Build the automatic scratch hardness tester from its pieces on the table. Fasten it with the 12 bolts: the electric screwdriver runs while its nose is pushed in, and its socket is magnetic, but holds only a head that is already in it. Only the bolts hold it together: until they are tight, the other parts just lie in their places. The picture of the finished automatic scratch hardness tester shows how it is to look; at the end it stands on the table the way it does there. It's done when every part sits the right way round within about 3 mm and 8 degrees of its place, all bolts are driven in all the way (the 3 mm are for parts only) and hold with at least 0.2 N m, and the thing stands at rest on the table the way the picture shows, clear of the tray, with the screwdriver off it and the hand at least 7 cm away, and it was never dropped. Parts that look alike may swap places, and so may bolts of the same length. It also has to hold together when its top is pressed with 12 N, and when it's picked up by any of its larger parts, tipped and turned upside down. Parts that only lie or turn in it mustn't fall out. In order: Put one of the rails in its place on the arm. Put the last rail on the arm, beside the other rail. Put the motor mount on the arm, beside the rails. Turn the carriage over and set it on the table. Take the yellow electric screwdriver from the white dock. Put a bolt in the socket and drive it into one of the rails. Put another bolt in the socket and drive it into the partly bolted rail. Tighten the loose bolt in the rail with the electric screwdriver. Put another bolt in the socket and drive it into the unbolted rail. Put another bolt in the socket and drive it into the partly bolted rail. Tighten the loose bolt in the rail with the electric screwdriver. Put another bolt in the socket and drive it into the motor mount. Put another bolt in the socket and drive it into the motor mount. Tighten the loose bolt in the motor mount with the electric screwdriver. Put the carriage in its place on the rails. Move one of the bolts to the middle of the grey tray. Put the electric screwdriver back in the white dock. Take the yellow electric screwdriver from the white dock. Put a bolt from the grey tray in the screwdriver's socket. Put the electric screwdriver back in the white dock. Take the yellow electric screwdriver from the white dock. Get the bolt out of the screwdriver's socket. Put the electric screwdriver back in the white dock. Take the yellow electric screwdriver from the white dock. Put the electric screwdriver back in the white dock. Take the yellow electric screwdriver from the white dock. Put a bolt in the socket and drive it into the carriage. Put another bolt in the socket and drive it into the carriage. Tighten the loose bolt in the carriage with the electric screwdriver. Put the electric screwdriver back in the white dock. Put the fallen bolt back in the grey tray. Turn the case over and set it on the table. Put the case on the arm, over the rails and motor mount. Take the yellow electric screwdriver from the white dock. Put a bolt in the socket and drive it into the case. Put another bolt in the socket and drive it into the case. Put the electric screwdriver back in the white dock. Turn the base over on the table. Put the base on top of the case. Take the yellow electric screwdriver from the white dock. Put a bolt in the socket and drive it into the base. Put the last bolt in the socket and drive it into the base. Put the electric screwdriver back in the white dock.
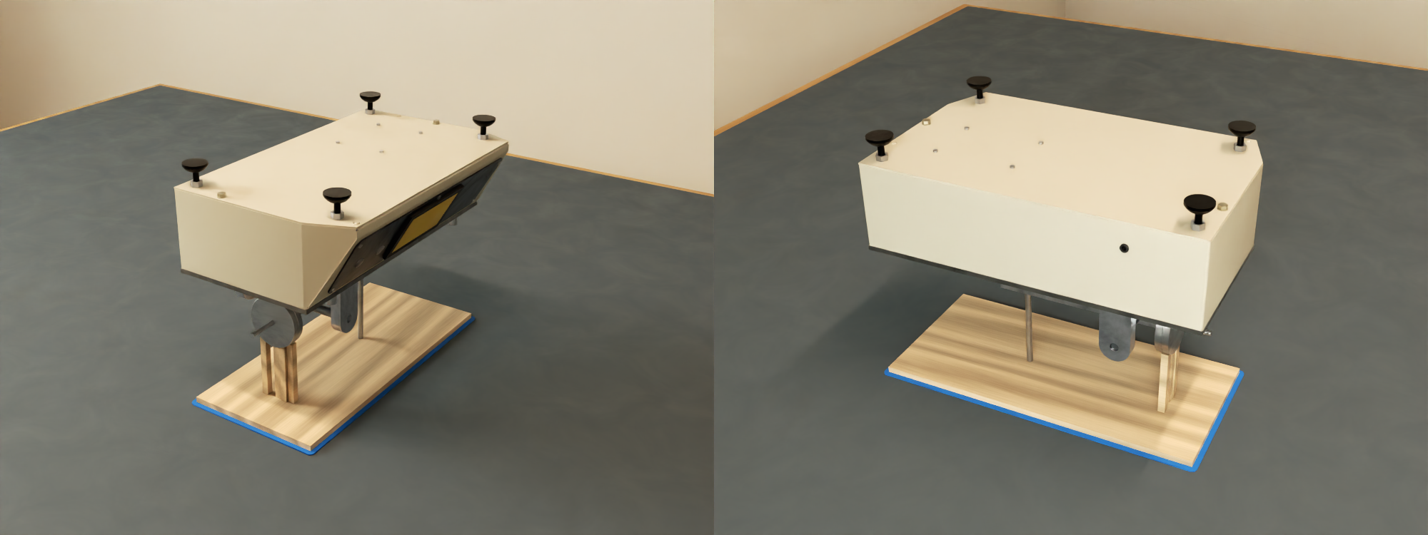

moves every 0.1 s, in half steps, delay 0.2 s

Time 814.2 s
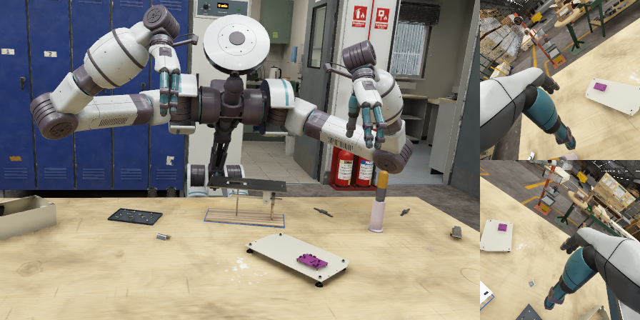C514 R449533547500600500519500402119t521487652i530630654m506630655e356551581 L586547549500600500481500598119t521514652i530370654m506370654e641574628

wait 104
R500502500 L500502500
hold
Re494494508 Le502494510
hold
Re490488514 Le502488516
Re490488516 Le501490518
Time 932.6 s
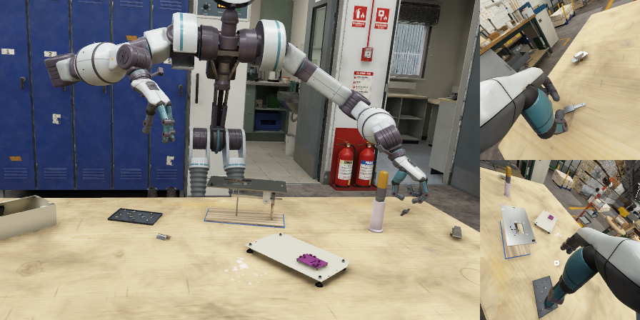C514 R435559583500600500566500425119t521486652i530630654m506630654e328520672 L660619626493599490415500553013t524465633i526418635m509446593e637545761

L496532489
L498520498
L498512502
hold
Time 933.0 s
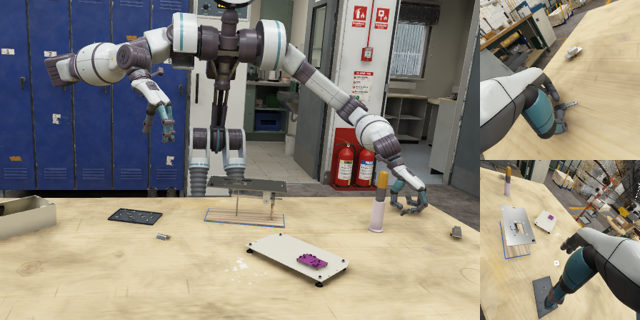C514 R435559583500600500566500425119t521486652i530630654m506630654e328520672 L659627622493599490416499554013t524465633i526418635m509446593e634551757

hold
Lt500499500i500502500
Lt500496500i500505500
hold
Li501505500
Lt500498500i501505500
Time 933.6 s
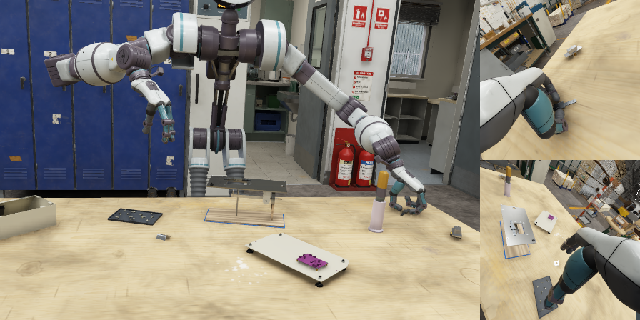C514 R435559583500600500566500425119t521486652i530630654m506630654e328520672 L659628623493599490416499554011t524464633i526420635m509446593e633552757

Li501505500
Lt500498500i500505500
Lt500497500i499500500
Lt500501500i500501500
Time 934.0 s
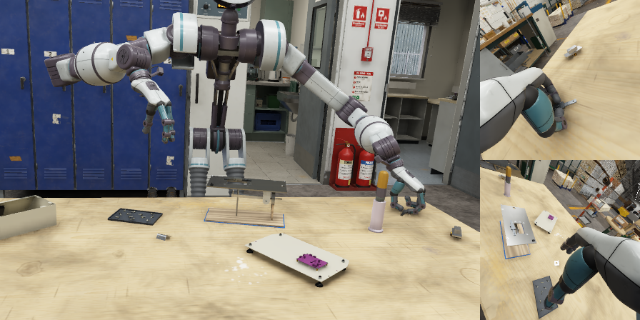C514 R435559583500600500566500425119t521486652i530630654m506630654e328520672 L659628623493599490416499554004t524460633i527426635m509446593e633552757

Lt500499499i500503498m500500499
Lt500498499i501504498m500500496
Lt501496499i501504499
Li501504499m500500496
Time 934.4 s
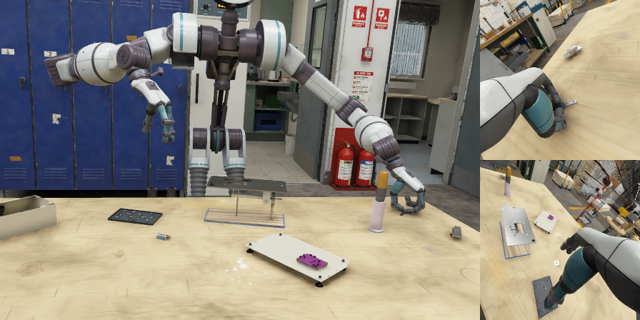C514 R435559583500600500566500425119t521486652i530630654m506630654e328520672 L659628623493599490416499554003t524460633i527428635m509446593e633552757

Lm500500496
Lt500496499i500505498m500500496
Lm500500496
hold
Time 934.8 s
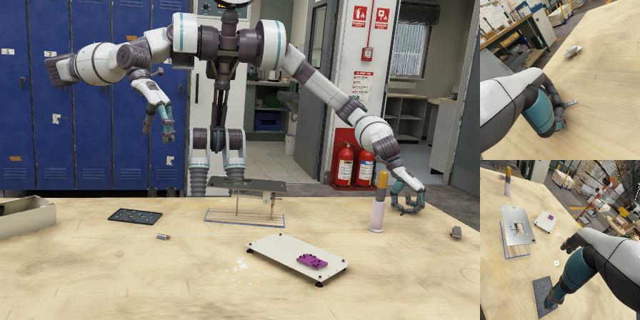C514 R435559583500600500566500425119t521486652i530630654m506630654e328520672 L659628623493599490416499554002t524459633i527428636m509446588e633552757

Lt500495498i501506497m500500498
Lt501495498m500500498
Lt501494498i501507497m500499498
Lm500499498
Lt501493498i502508496m500499498
Lm500500498
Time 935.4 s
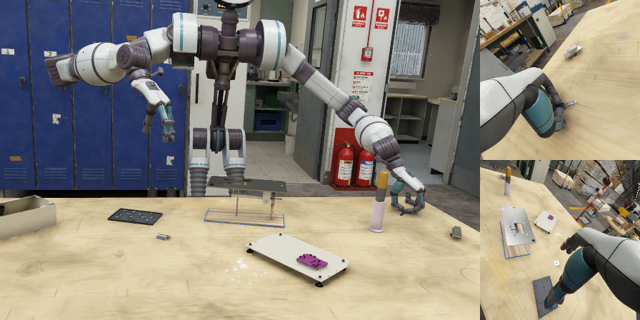C514 R435559583500600500566500425119t521486652i530630654m506630654e328520672 L659628623493599490416499554002t524459633i527428636m509445582e633552757

L500498500m500500498
L500492500m500500498
L494480497500502500500
L479468492500504500500e510482500
L458462486500508500500t501493497
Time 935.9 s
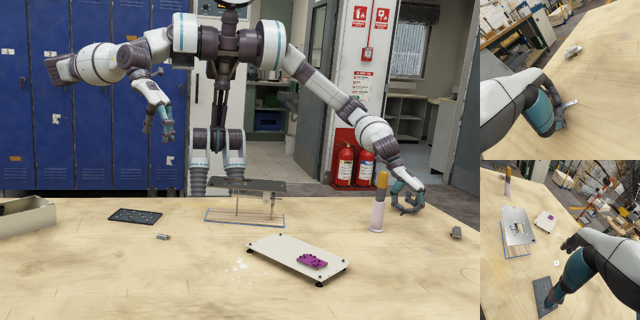C514 R435559583500600500566500425119t521486652i530630654m506630654e328521672 L659627623493599490416499554002t524459634i528429636m509444579e633552757

L435464479500512500500
L417470476500514500500
L407472474500516500500
L403474475502518500500e496510481
